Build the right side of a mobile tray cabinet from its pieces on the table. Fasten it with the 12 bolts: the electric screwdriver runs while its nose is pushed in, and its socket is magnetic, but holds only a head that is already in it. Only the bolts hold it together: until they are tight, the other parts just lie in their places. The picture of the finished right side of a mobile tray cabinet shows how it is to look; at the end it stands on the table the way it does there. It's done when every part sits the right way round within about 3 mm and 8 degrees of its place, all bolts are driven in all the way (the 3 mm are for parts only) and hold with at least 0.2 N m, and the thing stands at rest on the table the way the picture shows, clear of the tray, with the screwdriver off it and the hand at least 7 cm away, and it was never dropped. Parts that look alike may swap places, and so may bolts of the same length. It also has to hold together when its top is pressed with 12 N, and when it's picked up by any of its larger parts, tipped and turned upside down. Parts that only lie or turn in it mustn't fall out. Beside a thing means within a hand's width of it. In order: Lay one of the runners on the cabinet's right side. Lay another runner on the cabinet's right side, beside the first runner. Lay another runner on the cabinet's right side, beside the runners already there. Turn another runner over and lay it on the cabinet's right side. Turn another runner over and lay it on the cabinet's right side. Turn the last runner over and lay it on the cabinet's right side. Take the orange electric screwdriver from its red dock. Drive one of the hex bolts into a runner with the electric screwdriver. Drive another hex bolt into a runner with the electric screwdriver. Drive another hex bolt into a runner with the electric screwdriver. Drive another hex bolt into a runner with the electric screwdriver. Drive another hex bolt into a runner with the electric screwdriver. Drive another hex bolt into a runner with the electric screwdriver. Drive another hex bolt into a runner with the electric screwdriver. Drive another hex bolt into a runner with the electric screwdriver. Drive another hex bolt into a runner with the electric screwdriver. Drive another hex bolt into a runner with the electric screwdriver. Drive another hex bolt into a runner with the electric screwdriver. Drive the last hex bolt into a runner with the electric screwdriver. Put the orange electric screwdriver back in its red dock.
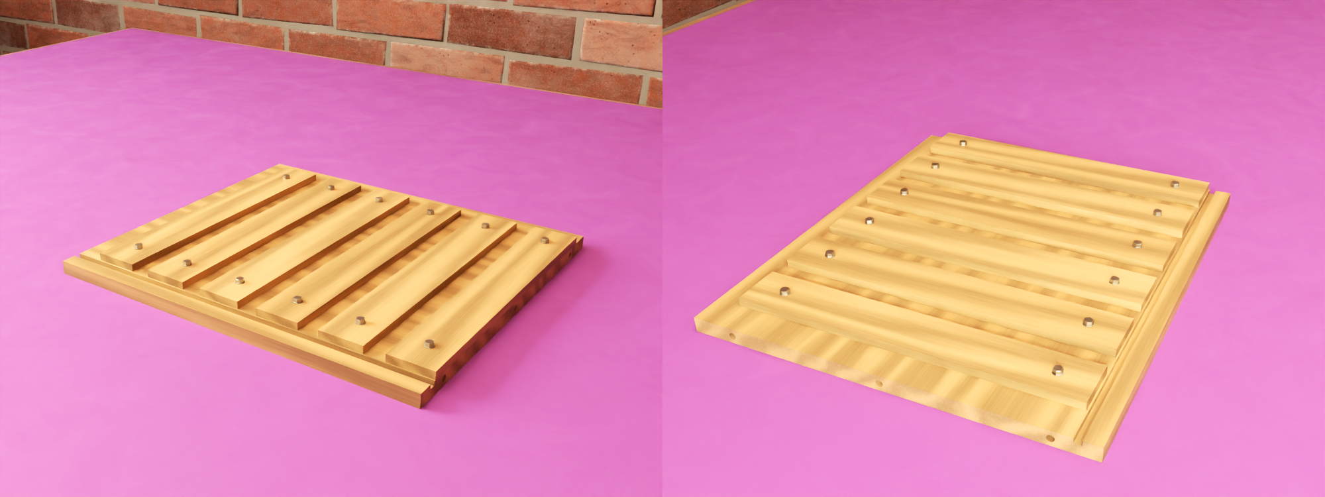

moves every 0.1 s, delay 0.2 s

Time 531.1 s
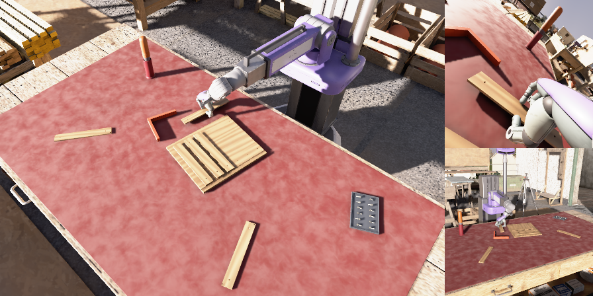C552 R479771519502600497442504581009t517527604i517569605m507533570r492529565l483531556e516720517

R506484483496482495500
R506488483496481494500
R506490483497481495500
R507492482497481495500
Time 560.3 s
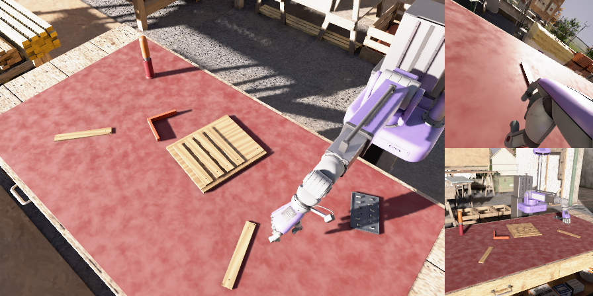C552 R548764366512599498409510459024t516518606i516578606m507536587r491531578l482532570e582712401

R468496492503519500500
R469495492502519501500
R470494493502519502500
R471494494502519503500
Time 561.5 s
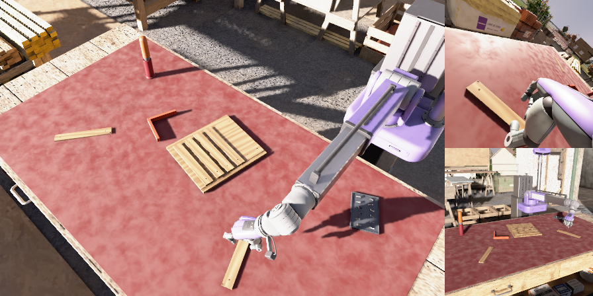C552 R514759357505600498406505533024t516518606i516578606m507536587r491531578l482532570e555709372

hold
R500499501
hold
hold
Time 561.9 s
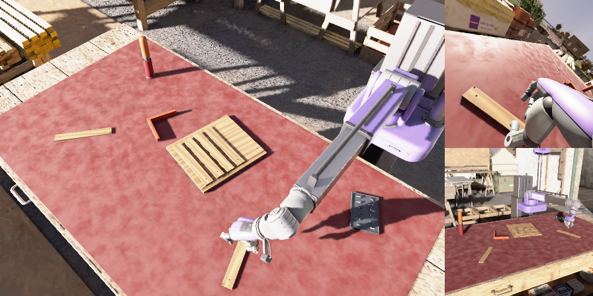C552 R512759357503600498407503537024t516518606i516578606m507536587r491531578l482532570e554710370

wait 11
R501502501
R501507501
R502514500
R502520500
R502524500
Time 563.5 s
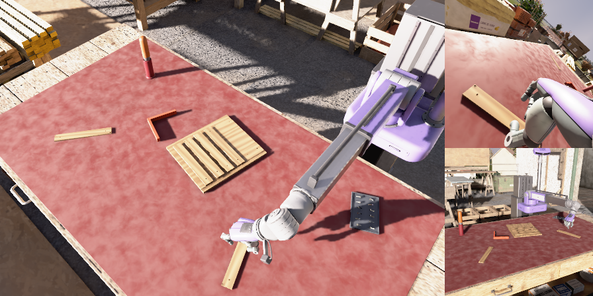C552 R513762357503600498407503537024t516518606i516578606m507536587r491531578l482532570e554712370

R501524501
R501521502
R501515502
R501510501
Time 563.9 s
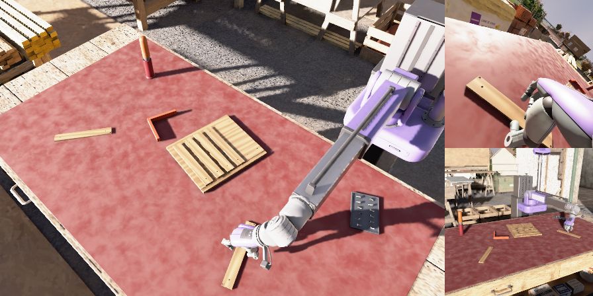C552 R513771356503600498407503537024t516518606i516578606m507536587r491531578l482532570e555719370

R500506501
R500503501
R500502501
hold
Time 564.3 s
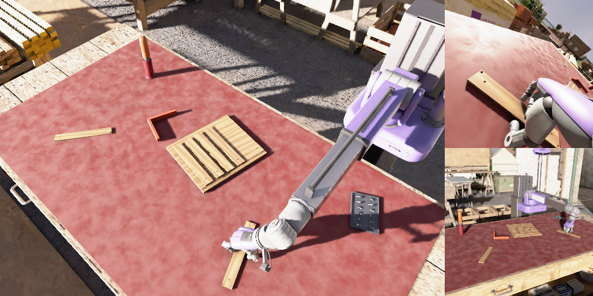C552 R513775356503600498407503537024t516518606i516578606m507536587r491531578l482532570e555723370

hold
hold
Ri500501499
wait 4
R500499501
R500500501
hold
R500500501
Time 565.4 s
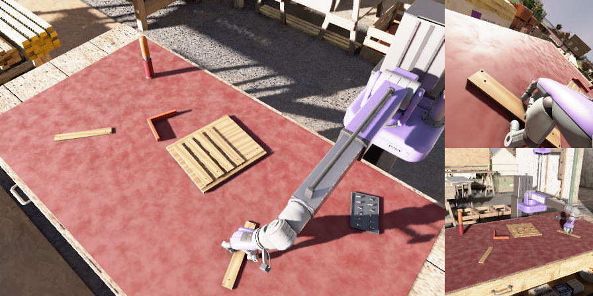C552 R513776356503600498407503537024t516518606i516579605m507536587r491531578l482532570e555724370

Ri500499501
R501500501
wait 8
Rt500501500
R500501501t500504498i500496500
R500502500t500503499i500497499r500500499
Rt500508498i501491497m500499497r500499496l501499498
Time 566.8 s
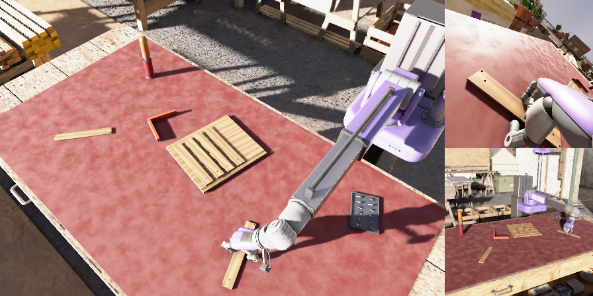C552 R513776357502600498407503537022t516520606i516578605m507536587r491531578l482532570e555724370

R501502500t501514496i502484495m500498496l501499496
Rt502517494i503482493m500498496r500499496l502499496
Rt502512496i502489497m500498496r500499496l502500496
Rt501508497i501494500m500498496r500499496l502500496
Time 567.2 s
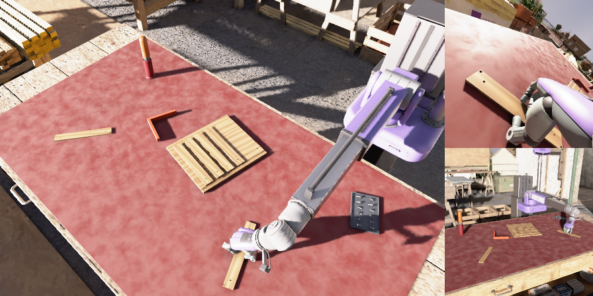C552 R513777356503600498407503537011t517526604i518570602m507534583r492531575l482531567e555725370

Rm500499496r500499496l501499496
Rt501512495i501490498m500499496r500499496l500499496
Rt501511495m500499496r500499496l500499496
R501501501t501513494i501489497m500499496r500499496
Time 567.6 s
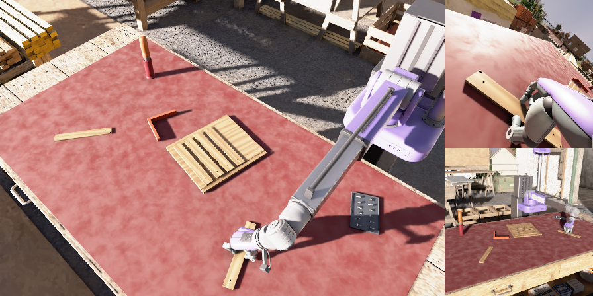C552 R513776356502600498407503537009t517527605i518569603m507533578r492529571l484531562e555724370

R501500501t501512494i501490497m500499496r500499496l501501498
R501499501t501511495i501491498m500500497r500500496
R501498501m500500497l500501499
Rt501509496m500501498r500500497
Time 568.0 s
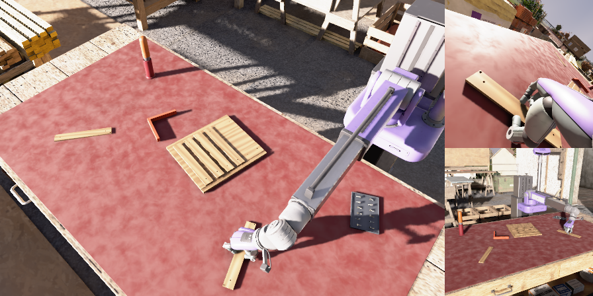C552 R513776356502600498407503537008t517527604i518569604m507531573r492528567l484531558e555724370

Ri501491497m500501498r500500497
R501499501t501508497
R501498501t501507497i501492497
hold
R500498501i501493497
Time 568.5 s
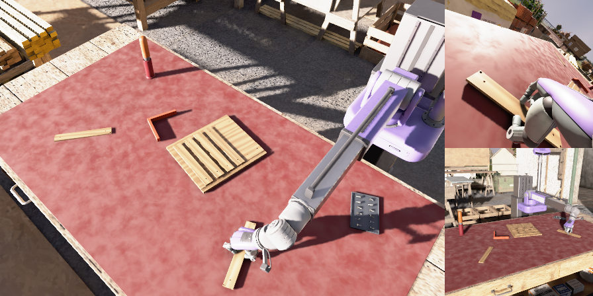C552 R513776356503600498407503537009t517527604i517569605m507532570r492528564l483531556e555724370

Rt500506497
hold
Rt500506498
hold
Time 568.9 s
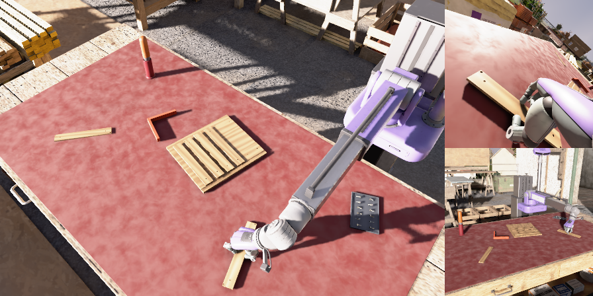C552 R513775356503600498407503537009t517527604i517569605m507532570r492528564l483531556e555723370

hold
hold
hold
R500498501t500505498
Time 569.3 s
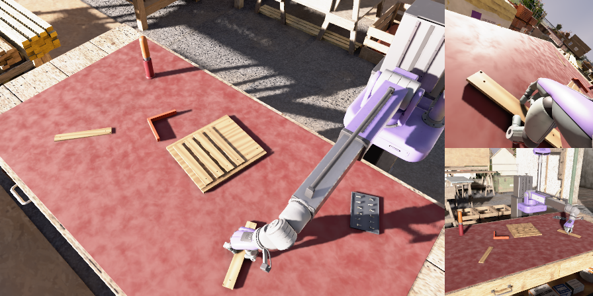C552 R513775356503600498407503537009t517527604i517569605m507532570r492528564l483531556e555723370

R500497501
R500495501
R500492501
R500483503i501494497
R499474508500501499500
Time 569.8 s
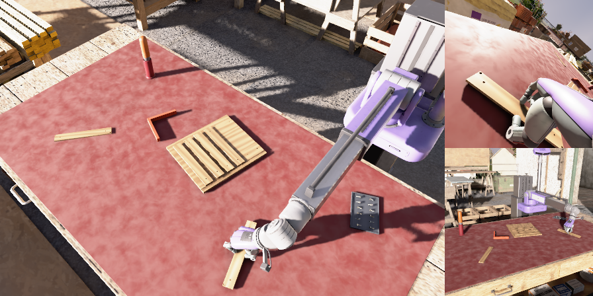C552 R513774356503600498407503537009t517527604i517569605m507532570r492528564l483531556e555722370

R497473524500503498500t500505499
R494478541500505496500
R491483553499506495500t500506498i501493497
R491487555499506494500t500507498
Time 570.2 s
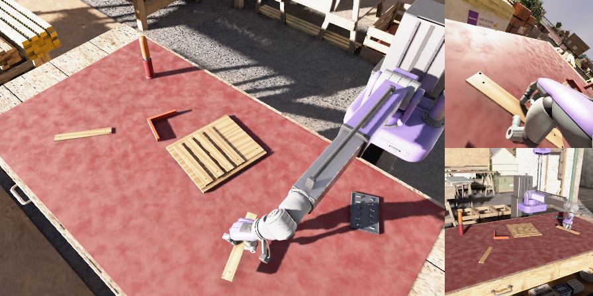C552 R512765365505600498409506540009t517526605i518569604m507532570r492528564l483531556e553714377

R490489556499507494500
R490491556499507495500
R491493557499507495500
R493496557499506495500
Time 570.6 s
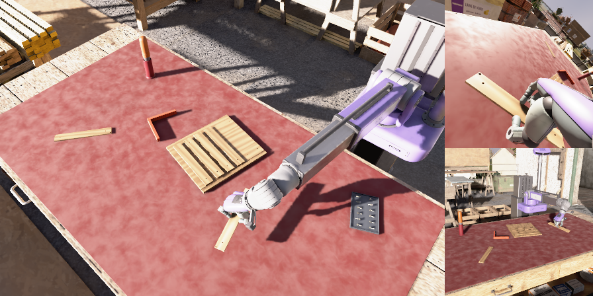C552 R508761386513599495413513548009t517527605i518569604m507532570r492528564l483531556e547709395

R494497557498506495500
R493497557498506495500
R492497557498507495500
R491498555498506495500
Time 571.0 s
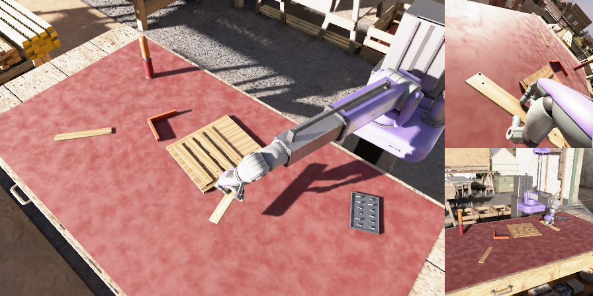C552 R506760406518598492418520554009t517527605i518569604m507532570r492528564l483531556e543707410

R491499555498506496500
R492499556498506496500
R492499556497506496500t500506498
R492500555497506496500
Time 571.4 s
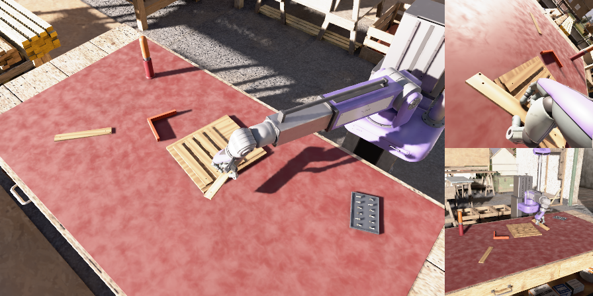C552 R502759430524596486425527561009t517527605i518569604m507532570r492528564l483531556e535705434

R490501556497506496500
R489501557497506496500
R490501558497506497500
R492501556497506497500
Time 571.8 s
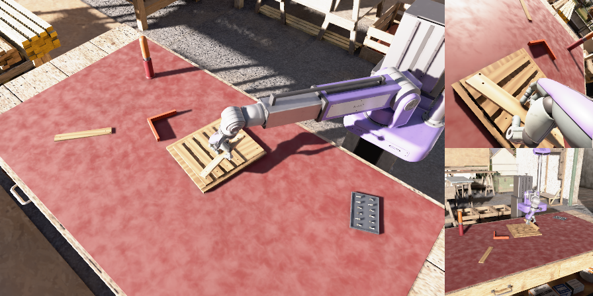C552 R498760449528594480431534564009t517526605i518568604m507532570r492528564l483531556e531705449

R492500556496505497500
R492499557496505497500
R492501557496505498500
R492504557496506498500
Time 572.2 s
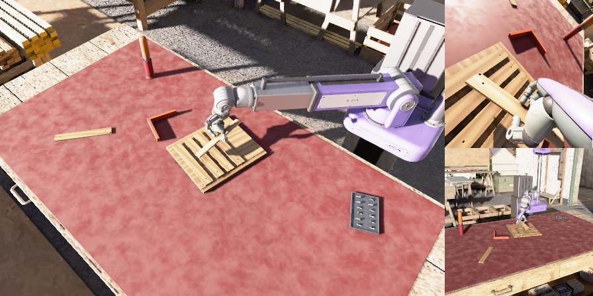C552 R494760474530591472439541568009t517527605i518568604m507532570r492528564l483531556e523705475

R493506556496506498500
R494506554496505498500
R495507547496504499500
R495509540497504499500
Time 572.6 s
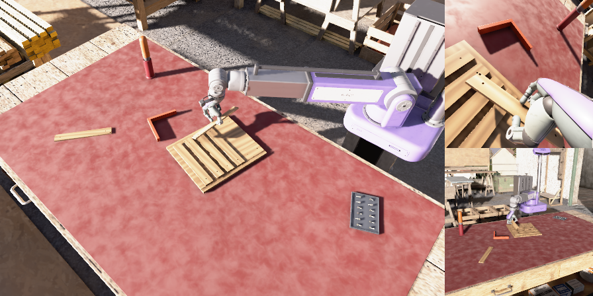C552 R491762493531588465445547569009t517527605i518568604m507532570r492528564l483531556e519706492

R496509528
R497508516499502500500
R499504507
hold
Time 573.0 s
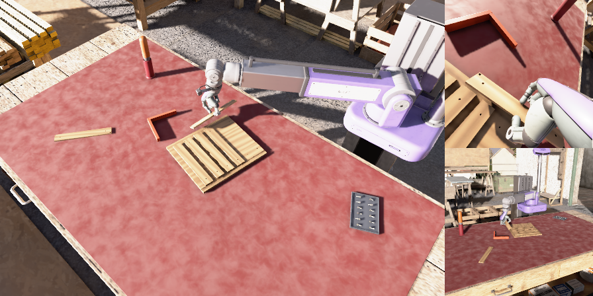C552 R489766508530586460449550570009t517527605i518568604m507532570r492528564l483531556e516710508

hold
hold
hold
hold
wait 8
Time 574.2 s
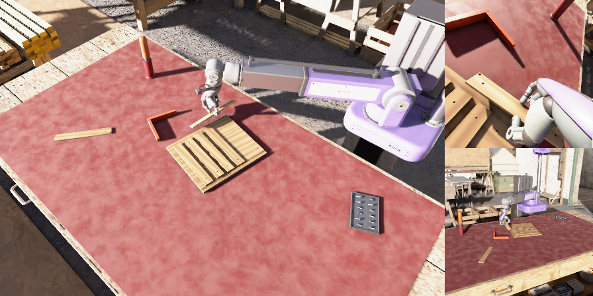C552 R489766508530586460449550570009t517527605i518568604m507532570r492528564l483531556e516710509

Rt499506498
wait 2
Rt500506498
R500502498498499499500
R499505495496499497500
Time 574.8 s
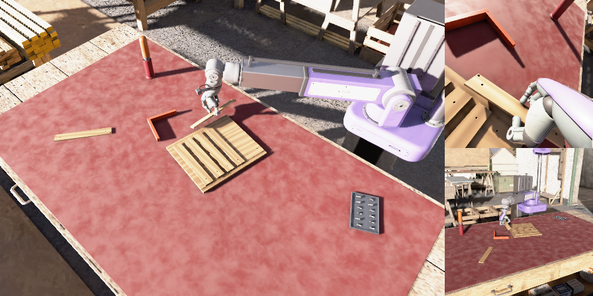C552 R489766508530586460449550570009t516527605i518568604m507532570r492528564l483531556e516710509

R499509494496499497500
R500511495497500498500t501506498
R502512497498500499500
R502510498
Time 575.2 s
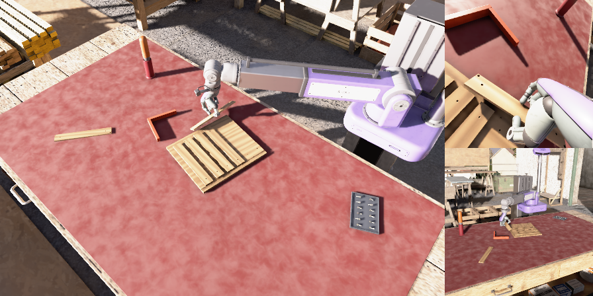C552 R488768507533584457450554567009t516527605i518568604m507532570r492528564l483531556e514712509

R501508499
R501505499t500505499i501494498
R502502498t500502499i500498499r500500499
R503499496t500500499i500501500r500500499
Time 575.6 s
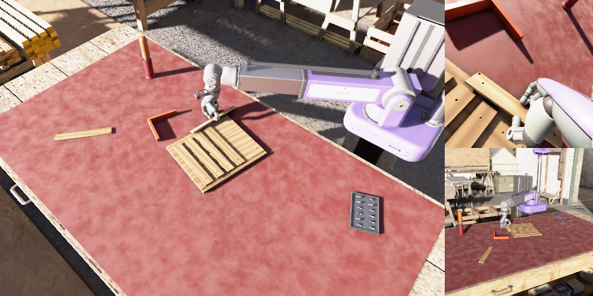C552 R489773506534583455450556566009t517526605i518568604m507532570r492528564l483531556e514716510

R504498494t500499499r499500500
R504498495t500499500i500502500r499500500
R504499495t500498500r500500499
R504499495t500497500i500503500r501500500
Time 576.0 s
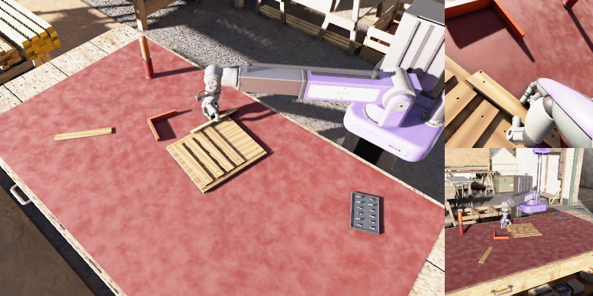C552 R490773504534583455450556566010t517526604i518569604m507532570r492528564l483531556e515716508

R504499496i499503500
R503499497t500502500i499501502m500502513r499502510l500500510
R502500497501500500500t500501499i499501501m499504517r499503513l499501514
R501501498502500501500t501505499i501496500m499503512r499502509l499501510
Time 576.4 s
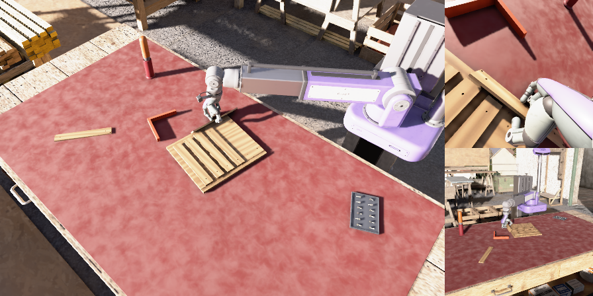C552 R491773503534583455450556566014t517523604i517572604m507532571r493528565l483531557e516716507

R500502499503500502500m500501501r499500500l500501502
R500503500505500504500t500503499m500500498r500499496l501500498
R499502502508500506500t500502499i500497499m500499498
R499500503511500509500i500497500m500499498r500500497l501500499
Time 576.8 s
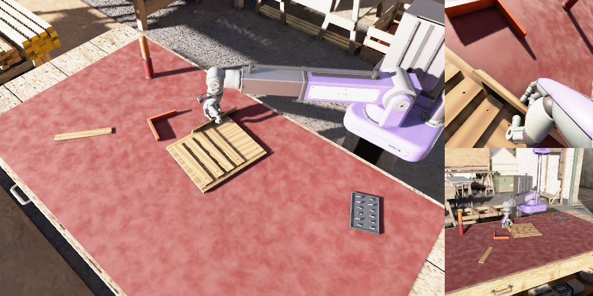C552 R491773502532584457449554568010t517527604i518571604m506535583r491531576l482532568e517716506

R498498503514500510500t500502500r500500497l501500499
R498497503515500511500t500503500i500497500m500500498r500500497l501500498
R498497503514500510500t501504500i501496499m500500498r500499497
R499497503513500510500t501505499i501495498
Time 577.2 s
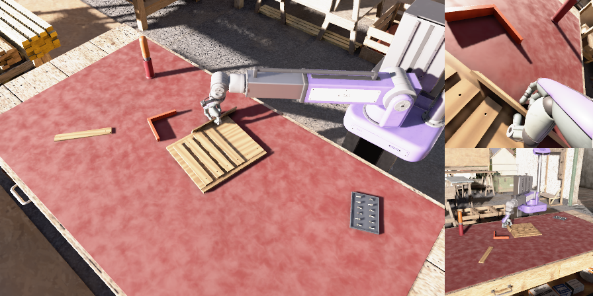C552 R490774504523592469445538574006t517530603i518567604m506534580r492530573l483531565e522717500

R499497503509500507500t501505498i501495498m500500499r500500497
R499498501506500505500t500505498i500495498m500500499
Rt500505499i500495499l501500500
Rt500505499i501495499
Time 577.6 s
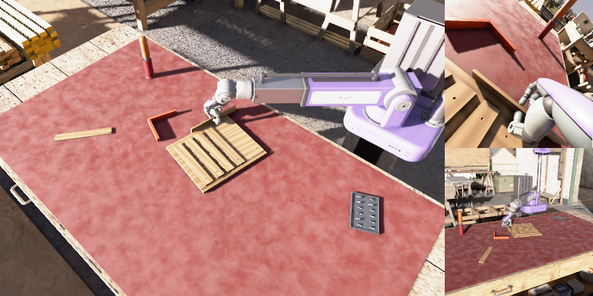C552 R489773506511598485441518579000t518535602i519562603m506534578r492530571l483531563e528719494

Rt501506499i501495499m500500499l501500500
Rt501507498i501494498r500500497
Rt500507497i501492496m500499498l501500499
Rt501508496i502491495m500499497r500500496l501500498
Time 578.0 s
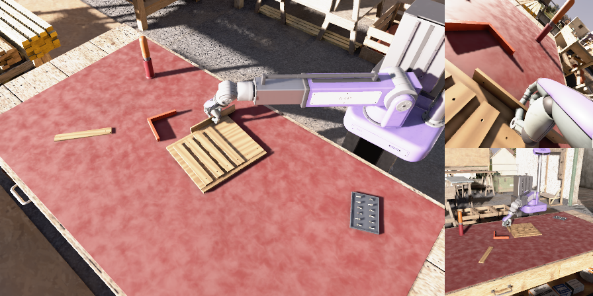C552 R488773506509599488441515579000t518540601i519558602m507534577r492530570l483531563e528719493

R501500501t501509496m500499496r500499496l501500497
Rt501506497i501494497m500500496r499499496
Rt500505498i499495498m500500497r499500496l500500498
Rt499504498i498496498m500500498
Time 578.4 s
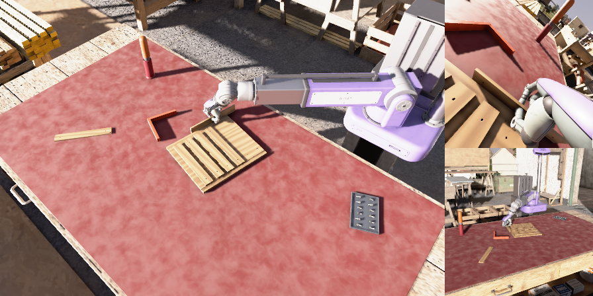C552 R488773506509599488441515579000t519541602i522557603m507533573r492529567l483531559e528719493

R500500501499500499500t499503499i499497498m500500498r500500497
R498498503494500496500
R496497507490500492500t500502499i500498499r500500499
R492497511486500490500m500500501l501500501
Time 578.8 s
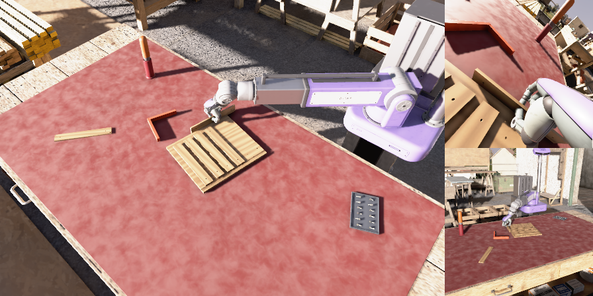C552 R488773506510599487441516579000t518541602i519557603m507533571r492529564l482531557e528719493

R490498515484500488500m500500502
R488499517483500488500l501500502
R486500519483500488500m500500502r500501500
R485502520484500488500
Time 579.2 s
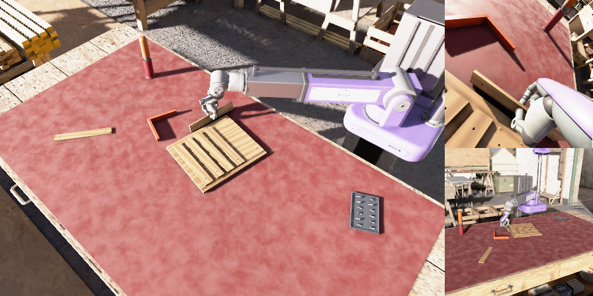C552 R486772510524592469445540574000t517541602i519558603m507533571r492529564l483531557e515715508

R486503519485500489500l501500502
R490503514487500491500r499500500
R493502509490500493500t501502500l501500501
R497502505t500501500i500499500r500500499l500500499
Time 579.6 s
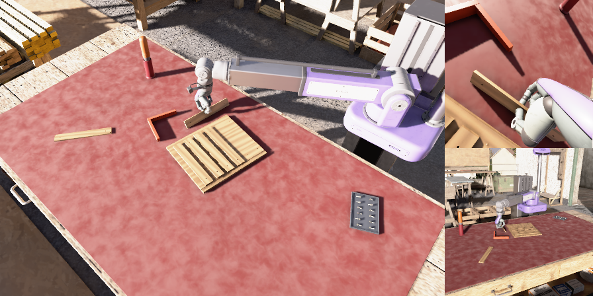C552 R481773516536580452452560564000t517541602i519558603m507533573r492530565l483531559e504716520

Rt500500499i500501500r500500499
R500501501502500501500t500500499
R499500502503500502500t500499499i500503500
R497500504504500503500t500499500
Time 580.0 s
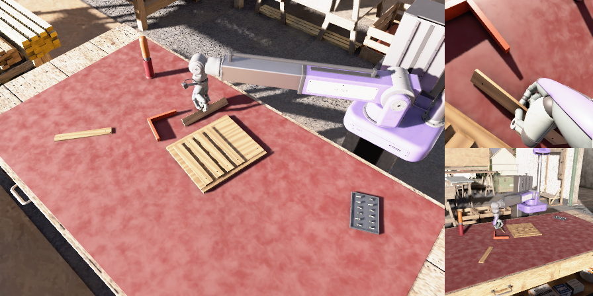C552 R479773518541573446456568559000t518539603i519557604m507533573r492529565l482531558e498717526

R496500506504500503500t500496501i499505501
R495500507t500493502i498508501m500501503r500500504l500501504
R495500507t500493502i498509501m500502506r499501507l500501508
R496499506i499507501m500502510l500500505
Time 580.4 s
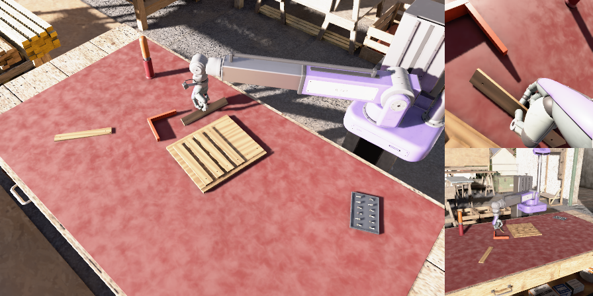C552 R478773520539577449454564562000t518537603i519560604m507533573r492529565l482531558e499717526

R497499505t500498500m500502506r499502505l500501507
R498499504501500501500r500501503
R498498503503500502500t500497499i499506501m500501503r500501503l500500504
R500493500506500504500t500496500i499508501r500500502l500501504
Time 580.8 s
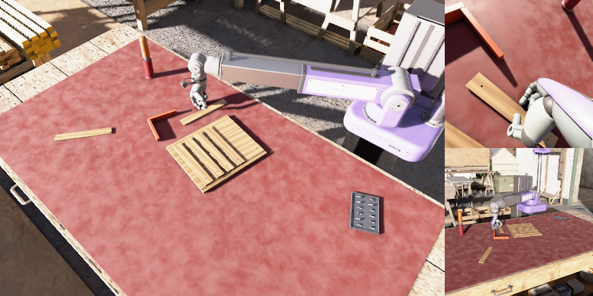C552 R476773522538578450453563562005t518530604i518566604m507535582r491531574l482532566e498717527

R502488498509500507500r500500502l500501502
R504485495512500509500t499495500i499504500m499501502l500501502
R505484494514500510500t499493501i500503500m499501502
R506485494515500511500t499492502i500504500l501500501
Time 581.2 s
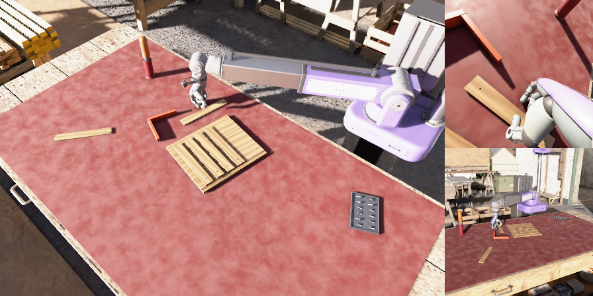C552 R476771523534583456450556566013t518527604i517574605m507536584r491531577l482532570e500714524

R506486494516500512500m500500501
R506488494516500512500
R505489494516500512500
R505492494516500512500
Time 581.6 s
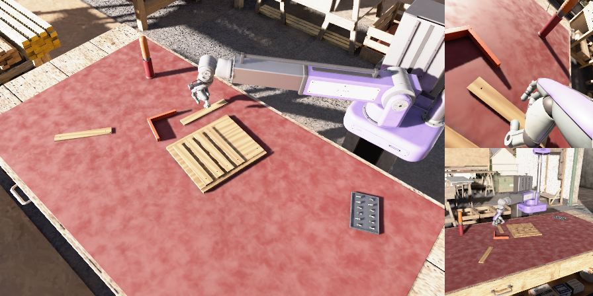C552 R477765521519595476443530576024t517518606i517578605m506537586r491531578l482532570e513710510

R503494494513500510500
R502497497508500506500
hold
hold
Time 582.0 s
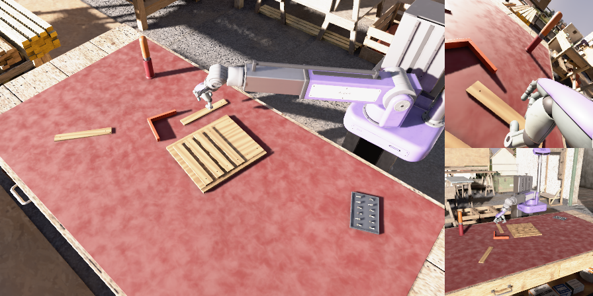C552 R478762520504600495440507580024t516518606i517578605m506536587r491531578l482532570e521712501

hold
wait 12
R501501500
R501505500
R501512500500501500500
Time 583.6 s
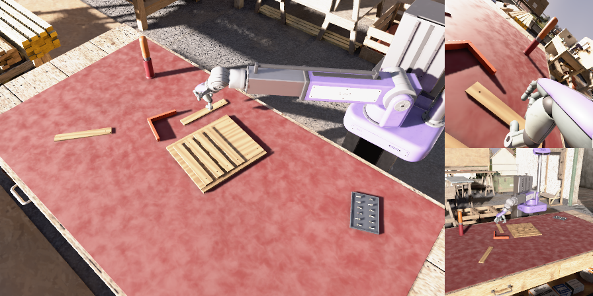C552 R478762520503600496440505580024t516518606i517578605m506536587r491531578l482532570e521712501

R501520500501502501500
R501523500
R502523500
R501518500
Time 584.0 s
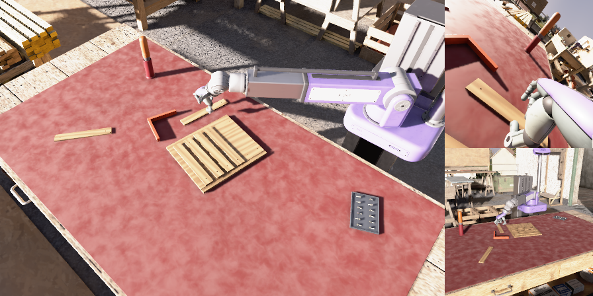C552 R478768520503600496441505581024t516518606i517578605m506536587r491531578l482532570e521716501

R500513499
R500508499
R500504499
R501502500
